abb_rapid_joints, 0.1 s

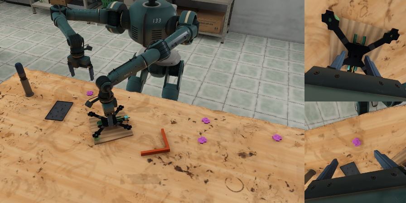R joints 108 63 -111 117 -85 82 -127, 399 -270 132, 0 1 -100, 0 100 1, 110. L joints 93 -11 -125 33 122 -74 168, 586 -19 56, -1 -1 -100, -78 -63 1, 58. Torso joints 320. Base. Camera 1361 481 905, -73 -26 -63, -34 94 0
T_ROB_R: MoveAbsJ [108.2,62.8,-110.7,117.5,-84.7,82.4,-127.1], vmax, fine, tool0;
T_ROB_R: g_MoveTo 110.0;
T_ROB_L: MoveAbsJ [92.6,-11.3,-125.0,33.3,122.4,-73.8,167.8], vmax, fine, tool0;
T_ROB_L: g_MoveTo 57.6;
Set_torso [320.2];
Set_base [0.0,0.0,0.0];

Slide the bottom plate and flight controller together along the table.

T_ROB_R: MoveAbsJ [108.2,62.7,-110.7,117.4,-84.6,82.5,-127.2], vmax, fine, tool0;
T_ROB_L: MoveAbsJ [92.3,-11.5,-125.0,32.9,122.3,-73.7,167.7], vmax, fine, tool0;
